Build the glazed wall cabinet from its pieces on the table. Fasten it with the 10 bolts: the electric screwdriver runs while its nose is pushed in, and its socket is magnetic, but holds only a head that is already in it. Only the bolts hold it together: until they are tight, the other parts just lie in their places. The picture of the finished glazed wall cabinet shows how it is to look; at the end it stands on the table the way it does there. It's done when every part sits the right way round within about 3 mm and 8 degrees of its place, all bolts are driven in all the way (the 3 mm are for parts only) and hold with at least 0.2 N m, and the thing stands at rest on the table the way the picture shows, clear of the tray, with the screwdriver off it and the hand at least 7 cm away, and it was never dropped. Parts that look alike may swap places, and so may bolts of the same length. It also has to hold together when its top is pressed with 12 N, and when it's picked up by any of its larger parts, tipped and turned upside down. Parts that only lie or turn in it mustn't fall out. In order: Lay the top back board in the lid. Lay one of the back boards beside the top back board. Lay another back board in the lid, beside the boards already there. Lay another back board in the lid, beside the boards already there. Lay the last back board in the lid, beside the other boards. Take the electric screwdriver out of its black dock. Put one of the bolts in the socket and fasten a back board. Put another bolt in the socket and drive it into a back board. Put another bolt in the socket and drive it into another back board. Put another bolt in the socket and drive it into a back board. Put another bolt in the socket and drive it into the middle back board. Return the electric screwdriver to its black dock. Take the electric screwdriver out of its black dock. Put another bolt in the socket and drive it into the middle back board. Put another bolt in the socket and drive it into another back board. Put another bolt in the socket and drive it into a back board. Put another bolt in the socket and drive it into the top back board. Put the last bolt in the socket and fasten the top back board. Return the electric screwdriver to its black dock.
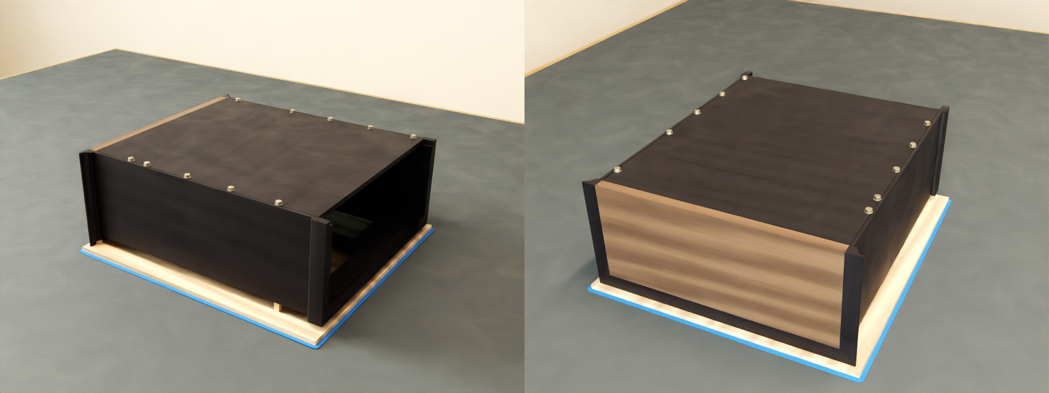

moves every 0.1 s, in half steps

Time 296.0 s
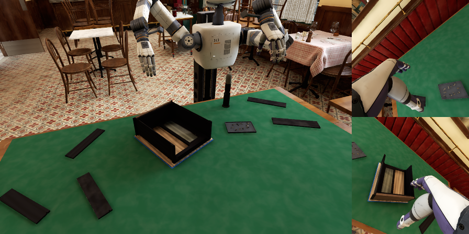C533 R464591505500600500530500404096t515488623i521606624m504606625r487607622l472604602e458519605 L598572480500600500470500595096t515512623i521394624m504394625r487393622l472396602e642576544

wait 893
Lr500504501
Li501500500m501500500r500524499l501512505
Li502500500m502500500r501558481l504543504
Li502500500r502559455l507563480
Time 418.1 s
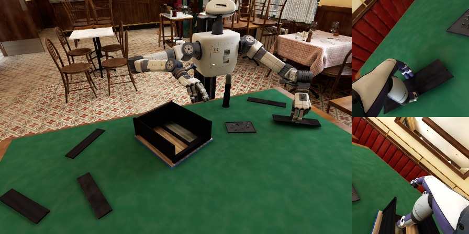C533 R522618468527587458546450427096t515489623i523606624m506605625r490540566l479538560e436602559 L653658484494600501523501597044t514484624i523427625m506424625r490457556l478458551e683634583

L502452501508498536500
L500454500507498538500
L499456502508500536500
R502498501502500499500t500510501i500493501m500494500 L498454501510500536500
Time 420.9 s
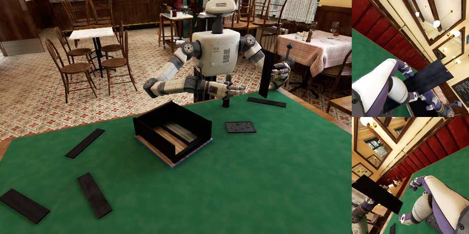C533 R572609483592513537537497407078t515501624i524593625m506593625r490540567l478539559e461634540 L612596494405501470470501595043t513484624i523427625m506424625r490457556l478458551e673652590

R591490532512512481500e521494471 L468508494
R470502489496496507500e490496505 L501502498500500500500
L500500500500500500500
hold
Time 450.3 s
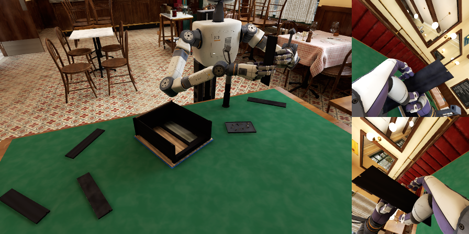C533 R606588493596498528528497404078t515501624i524593625m506593625r490540567l479539559e486629532 L611579494405501470470501595043t513484624i523427625m506424625r490457556l478458551e688618594

Rt500503500i500499500m500499500
Rt500507500i500495500m500495500
hold
Rt500506500i500495500m501495500
Rt500506500i500495500m501495500
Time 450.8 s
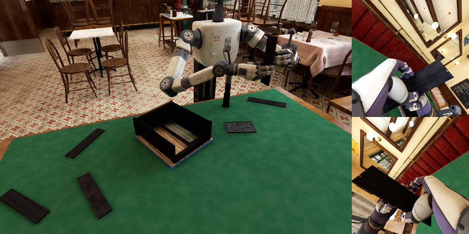C533 R606588493596498528528497404065t515508624i524587625m506588625r490540567l479539559e486629532 L611579494405501470470501595043t513484624i523427625m506424625r490457556l478458551e688618594

Ri500495500m500495500
Rt500500501i500495500m500495500
Rt500499500i500495500m500495500
Ri500495500m500495500
Rt500504500i500499500m500499500r500500499
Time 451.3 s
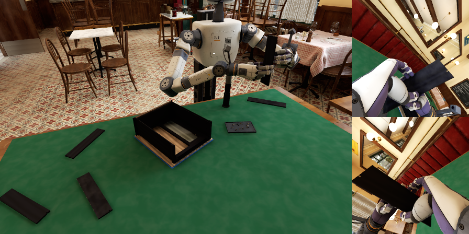C533 R606588493596498528528497404059t515507624i524581626m506581625r490540567l479539559e486629532 L611579494405501470470501595043t513484624i523427625m506424625r490457556l478458551e688619594

Rt500514499i499496499m500496499r500500497l500500498
Rt501522498i499492499m500493498
Rt501523497i499490499m500491498r500500497l501500497
Rt502524497i499488499m499488498r500500497
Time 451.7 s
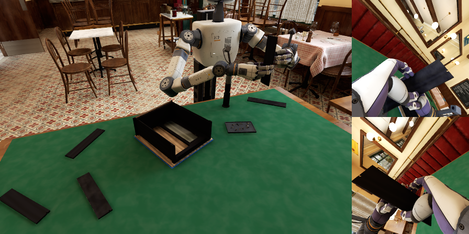C533 R606588493596498528528497404056t515511624i524581625m507582625r490540563l479539557e486629532 L611579494405501470470501595043t513484624i523427625m506424625r490457556l478458551e688619594

Rr500500497l501501498
Rr500500497l501501498
Rr500500497l500500498
Rl500500498 Lt504471492i499512497
Rr500501497l500500498 Lt503481496i499505499m500508497r500501502l501501501
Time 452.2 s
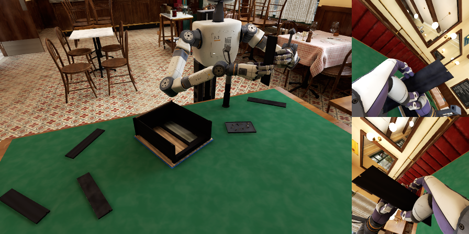C533 R606588493596498528528497404056t515510624i523581625m506581625r490540559l479540554e486629532 L611579494405501470470501595043t513484624i523427625m506424625r490457556l478458551e688619594

Rl500501498 Lt502500500i500491501m500494500r500503504l500501503
Rt501524497 Lt502514500i500482500m500484500r500502508l500502504
Rr499501499l500501499 Lt501518500i501480500m500483500
Rl500501499 Li501488500l501502504
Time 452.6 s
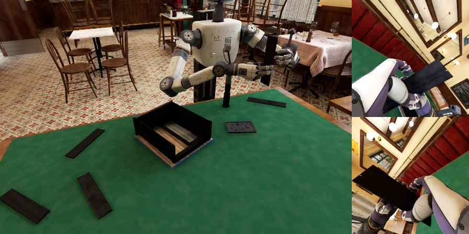C533 R606588493596498528528497404056t515511624i523581625m506581625r490541557l478541552e486629532 L611579494405501470470501595068t515494625i523411626m506411625r490460563l478460555e688619594

Rr499501499 Lt500506500i500496500m500496500r500500502
Rr500501499 Lt500501500r500500502l501501503
Rr500502499 Lt500499500
hold
Ll500499501
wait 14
Ri500488499
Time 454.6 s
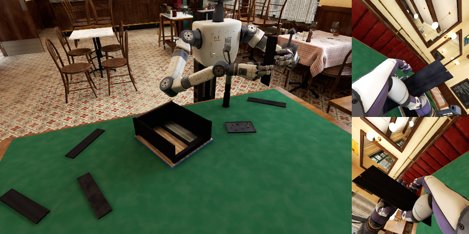C533 R606588493596498528528497404056t515511624i523581625m506581625r490543556l478542551e486629532 L611579494405501470470501595077t515499624i523407626m506407625r490460566l479461560e688618594

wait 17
Ri499488499
hold
hold
Rm500488497
hold
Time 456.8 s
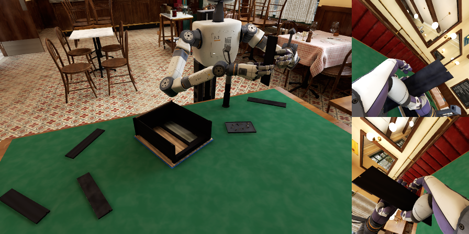C533 R606588493596498528528497404056t515510624i524581626m506581625r490543556l478542551e486629532 L611579494405501470470501595077t515499624i523407626m506407625r490460566l479461560e688618594

hold
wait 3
R498500499 L502500501
R480500496 L517500505
R459502490499500502500 L536498511
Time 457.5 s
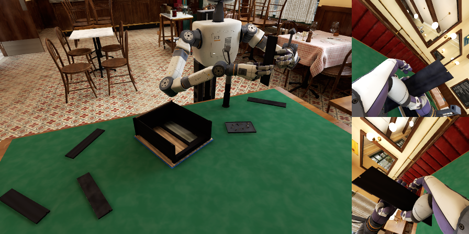C533 R605588493596498528528497404056t515510624i524581626m506581625r490543556l478542551e485629532 L612579495405501470470501595077t515499624i523407626m506407625r490460566l479461560e689618595

R433508486496496511500 L558498516
R417514485494494521500t502524497 L569500519501500496500
R405520482491492529500 L569504519502500488500
R403528481490492533500 L561506521500498479500
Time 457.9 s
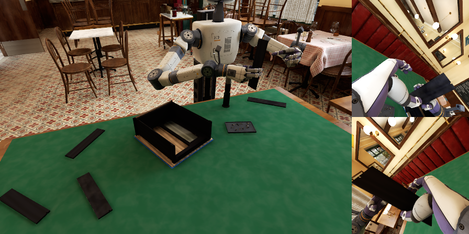C533 R590592490594511531532497405056t515510624i524581626m506581625r490543556l478542551e466614533 L625579498405505470470502595077t515499624i523407626m506407625r490460566l479461560e696612604

R401530480488490534500 L551510518501498471500
R398530484487490536500 L549512517502498465500
R398526486485490535500 L548514515503498463500
R398526486486490533500 L545514516500498465500
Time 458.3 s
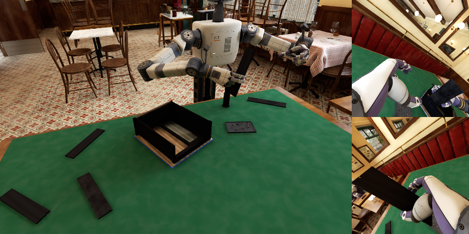C533 R569598486587536534538497408056t515510624i524581626m506581625r490543556l478542551e453604540 L635582502409526468469508595077t515499624i523407626m506407625r490460566l479461560e700606611

R398526486486490533500m500489498 L544516513500498465500
R398528484486490533500 L544516513500498465500
R401528482485490535500 L546514514500498465500
R403526483483490535500 L545514516498498464500
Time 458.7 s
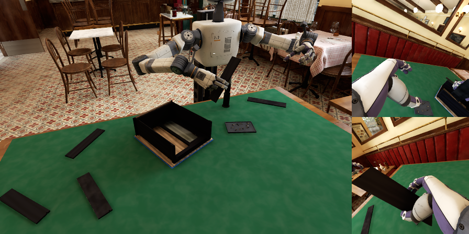C533 R548605483574558535545497411056t515510624i524581626m507581625r490543556l478542551e446598546 L645586504418547467471515594077t515499624i523407626m506407625r490460566l479461560e702601615

R402526485484490533500 L545514518499498462500
R400528486484490533500 L545514518499498462500
R400528484482490532500t503524497 L543514517498496464500
R403528483482490532500e480466523 L543516517496496465500
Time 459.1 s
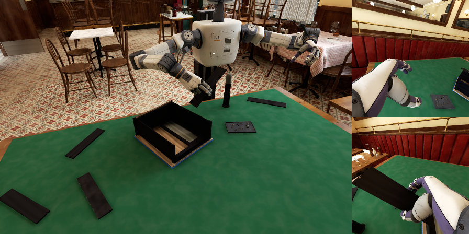C533 R528611480556577531551497414056t515510624i524581626m507581625r490543556l478542551e441592551 L654589508433566465473523594077t515499624i523407626m506407625r490460566l479461560e704596621

R405526482482492532500 L542518519496498465500
R407526482480492532500 L543520517497498463500
R405528482480490532500 L543520517495496463500
R403530481480490532500 L541518517494496465500
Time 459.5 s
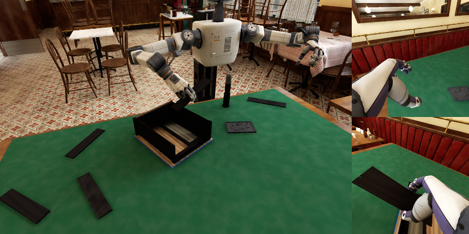C533 R508617476536590522557497418056t516510625i524581626m507581625r490543556l478542551e438586556 L664594511452579461478532592077t515499624i523407626m506407625r490460566l479461560e705592627

R402530485480492532500t501524496 L541518517494496465500
R403530489478492531500 L541518517494498465500
R402528491478490531500 L543520517494498465500
R402530491479490529500t501523497 L543518517492496464500
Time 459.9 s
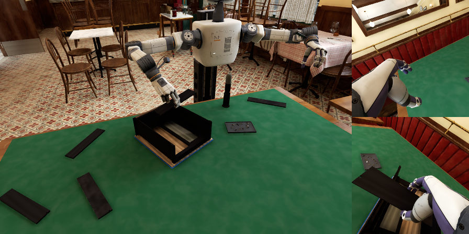C533 R487623472515598510563498422056t516511624i524581626m507581625r490543556l478542551e435580561 L673598514474586457486541590077t515499624i523407626m506407625r490460566l479461560e705588634

R411532492480492525500 L541518515492496466500
R423536493483494522500 L542518513492496466500
R451536496489496515500 L538518514493498469500
R480536498 L531516514494498473500
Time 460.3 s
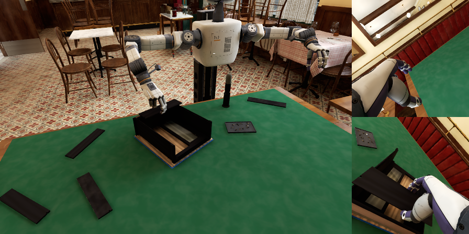C533 R472630470500600499567499425056t516511624i524581626m507581625r490543556l478542551e433574566 L682601517495587452494548587077t515499624i523407626m506407625r490460566l479461560e705583641

R496524499 L519512508496498484500
hold
hold
R500500500
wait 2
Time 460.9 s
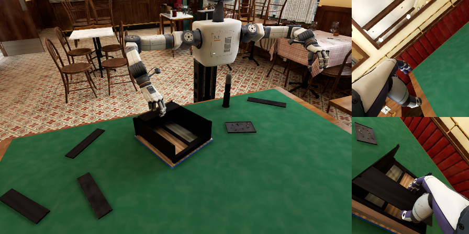C533 R471634470500600498567499425056t516511624i524581626m507581625r490543556l478542551e433574566 L684603518502587450496550587077t515499624i523407626m506407625r490460566l479461560e705582643

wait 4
Rt500523497
hold
hold
hold
Rt502523497
hold
hold
hold
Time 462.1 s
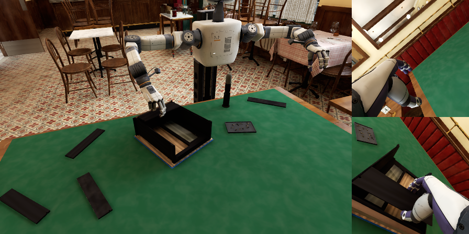C533 R471634470500600498567499425056t515511624i524581626m507581625r490543556l478542551e433574566 L684603518502587450496550587077t515499624i523407626m506407625r490460566l479461560e705582643

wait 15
Rt502524497
hold
hold
hold
hold
hold
hold
hold
Rt503523497
hold
hold
Rt501524496
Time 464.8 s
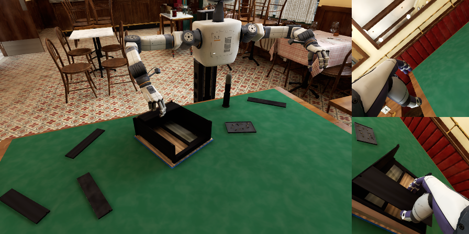C533 R471634470500600498567499425056t516510625i524581626m507581625r490543556l478542551e433574566 L684603518502587450496550587077t515499624i523407626m506407625r490460566l479461560e705582643

hold
hold
Rt501523497
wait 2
Rt500523497
hold
R500504500501500498500
R500508500501500496500
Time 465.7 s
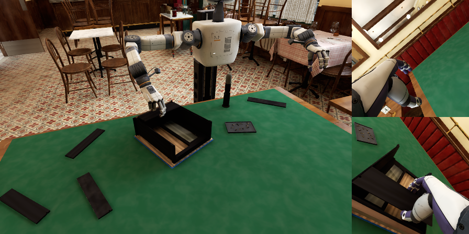C533 R471634470500600498567499425056t515510624i524581626m507581625r490543556l478542551e433575566 L684603518502587450496550587077t515499624i523407626m506407625r490460566l479461560e705582643

R502512501503500497500
R502512501503500497500
R502512501
R500512500
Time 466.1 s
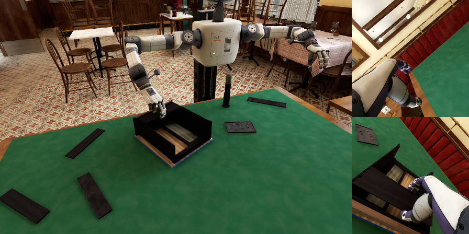C533 R471636470502600500567499425056t515510624i524581626m507581625r490543556l478542551e433576565 L684603518502587450496550587077t515499624i523407626m506407625r490460566l479461560e705582643

R502512501
hold
R500500500
R500500500
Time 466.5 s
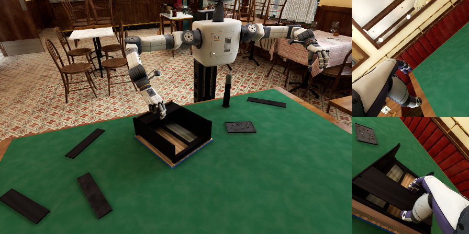C533 R471637470502600500566498425056t515510624i524581626m507581625r490543556l478542551e434576565 L684603518502587450496550587077t515499624i523407626m506407625r490460566l479461560e705582643

Rt502524497
hold
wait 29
R502500501
hold
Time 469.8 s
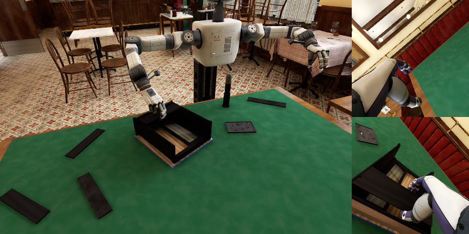C533 R472637470502600500567499425056t515510624i524581626m507581625r490543556l478542551e434576565 L684603518502587450496550587077t515499624i523407626m506407625r490460566l479461560e705582643

R504500501
R503500503t503524497
R503500503
R503498503
hold
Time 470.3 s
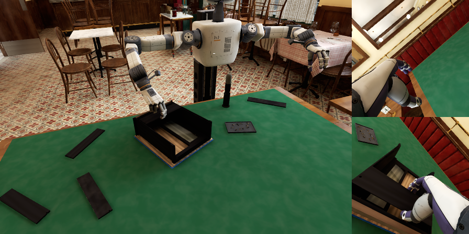C533 R472637471502600500567499425056t515510624i524581626m506581625r490543556l478542551e433575565 L684603518502587450497550587077t515499624i523407626m506407625r490460566l479461560e705582643

R500500500i499488498
hold
hold
Rt502524497
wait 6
R502500501501500498500
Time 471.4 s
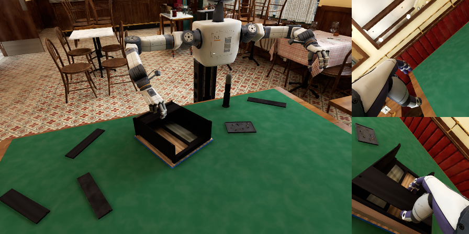C533 R472637471502600500567499425056t515510624i524580625m506581625r490543556l478542551e433576565 L684603518502587450496550587077t515499624i523407626m506407625r490460566l479461560e705582643

R502502501
R502504501503500497500
Rt501516499i499493500m500493499
Rt500504500i500498500m500498500
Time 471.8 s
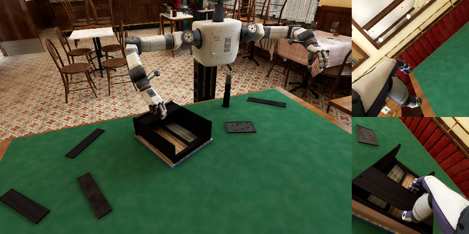C533 R472638471504600501566498425056t515510624i523580625m506581625r490543556l478542551e434576565 L684603518502587450497550587077t515499624i523407626m506407625r490460566l479461560e705582643

Rt500499500i500502500m500502500
R500500500t501497500i500504500m500504500
Rt501496500i500505500m500505500
Rt501497500m500504500r500499501l500500501
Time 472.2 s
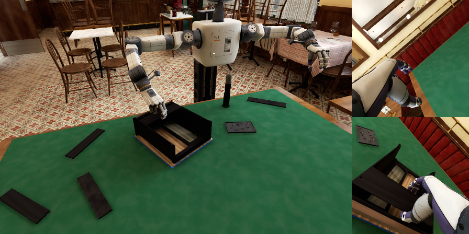C533 R472638471504600501567498425063t515507625i523584626m506585625r490544556l478542551e434576565 L684603518502587450496550587077t515499624i523407626m506407625r490460566l479461560e705582643

Rt500499500r500499502l500499501
Rr500498503l500498505
Rt500501500r500497507
Rr500498507l500499505
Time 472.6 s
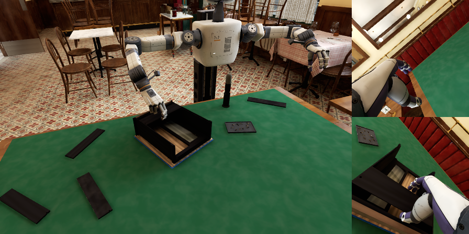C533 R472638471504600501567498425066t515506625i524586626m506587625r490541560l478540555e434576565 L684603518502587450496550587077t515499624i523407626m506407625r490460566l479461560e705582643

Rr500499506l501499504
hold
hold
Rr500500501l500500501
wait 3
R502500501502500501500
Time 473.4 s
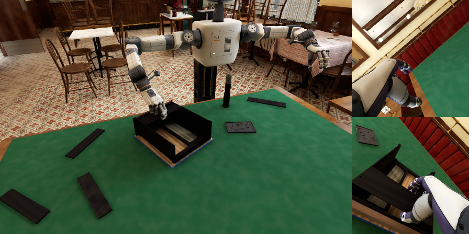C533 R472638471504600501567498425066t515506625i524586626m506587625r490540566l479539559e434576565 L684603518502587450496550587077t515499624i523407626m506407625r490460566l479461560e705582643

R506498502505500506500
R510494503507500511500
R511494504510500514500
R513494506511500512500
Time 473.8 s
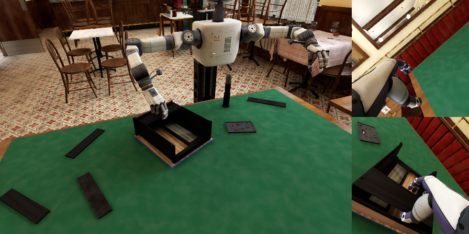C533 R473637471498600506566506426066t515506625i524586626m506587625r490540566l479539559e434579563 L684603518502587450496550587077t515499624i523407626m506407625r490460566l479461560e705582643

R513494506511500512500
R511494505510500514500
R509494505510500514500
R506496506508500509500
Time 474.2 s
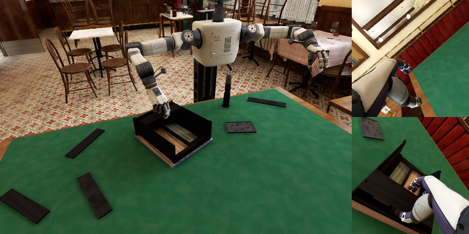C533 R475636473489599513565517426066t515506625i524586626m506587625r490540566l479539559e436583560 L684603518502587450496550587077t515499624i523407626m506407625r490460566l479461560e705582643

R500496508505500506500
R496498511
R494500513501500502500
R495502511
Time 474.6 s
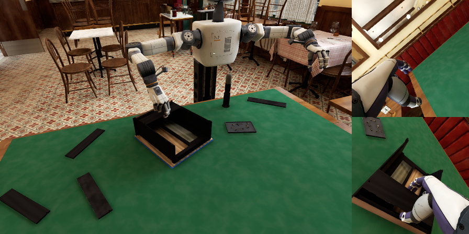C533 R475635475486598515565520427066t515506625i524587626m506587625r490540566l479539560e436582560 L684603518502587450496550587077t515499624i523407626m506407625r490460566l479461560e705582643

R493500510
R493500510
R493500510
R493500510
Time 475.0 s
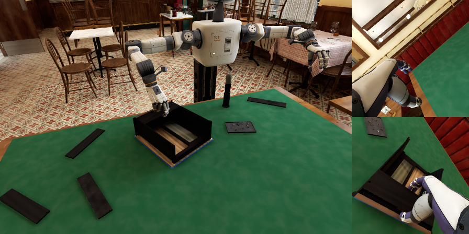C533 R473635477486598516565521427066t515506625i524587626m506587625r490540566l479539560e435580562 L684603518502587450496550587077t515499624i523407626m506407625r490460566l479461560e705582643

R493502510
R492502512
R492500512
R493498510
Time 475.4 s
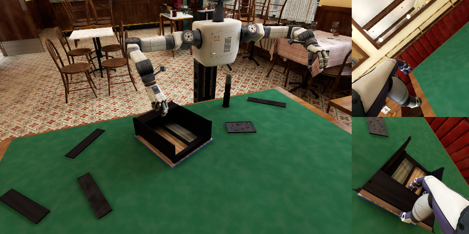C533 R472635479486598516565521427066t515506625i524587626m506587625r490540566l479539560e434577564 L684603518502587450496550587077t515499624i523407626m506407625r490460566l479461560e705582643

R493500510
R493502510
R493502510
R500500500m500497500
